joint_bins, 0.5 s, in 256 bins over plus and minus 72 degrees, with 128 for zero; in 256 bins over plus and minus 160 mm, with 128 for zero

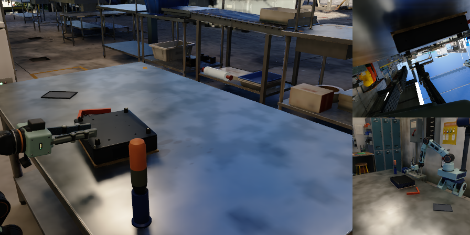R joints 73 51 -4 116 98 82 18, 400 -377 120, 98 9 -15, -7 99 7, 28. Torso joints 282. Base. Camera 83 -1257 532, 55 74 -38, 80 -59 -1

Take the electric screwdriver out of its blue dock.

129 127 127 128 127 129 129 52 128 128 128 128
